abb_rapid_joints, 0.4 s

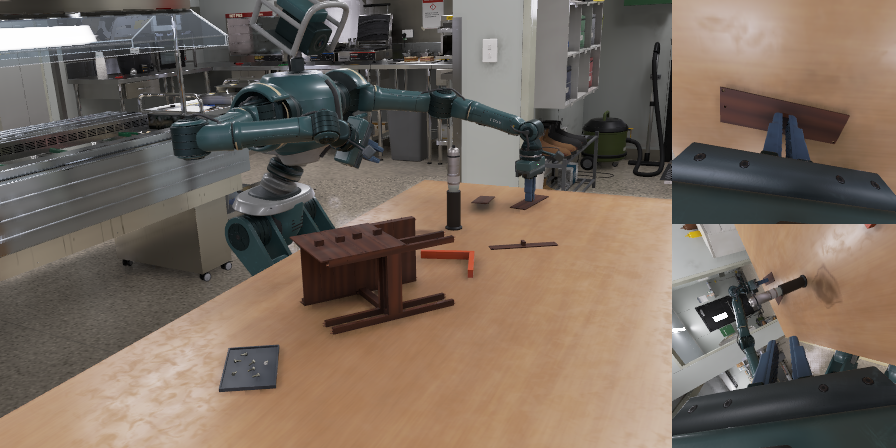R joints 95 85 -93 120 -35 53 32, 380 -194 262, 12 88 -46, -18 -44 -88, 17. L joints 82 38 -100 43 -84 75 -4, 594 406 21, 0 1 -100, -15 -99 -1, 7. Torso joints 328. Base. Camera 1174 -1650 595, -51 81 -29, 85 52 -5
T_ROB_R: MoveAbsJ [95.2,84.6,-92.7,120.2,-35.1,53.4,32.4], vmax, fine, tool0;
T_ROB_R: g_MoveTo 17.1;
T_ROB_L: MoveAbsJ [81.8,38.3,-99.8,42.7,-83.5,75.0,-4.4], vmax, fine, tool0;
T_ROB_L: g_MoveTo 6.8;
Set_torso [328.3];
Set_base [0.0,0.0,0.0];

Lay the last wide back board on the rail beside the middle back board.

T_ROB_R: MoveAbsJ [95.2,84.7,-92.7,120.2,-35.0,53.4,32.3], vmax, fine, tool0;
T_ROB_L: MoveAbsJ [88.9,41.4,-99.2,50.5,-84.1,81.5,2.4], vmax, fine, tool0;
T_ROB_L: g_MoveTo 0.0;
Set_base [0.0,0.1,0.0];
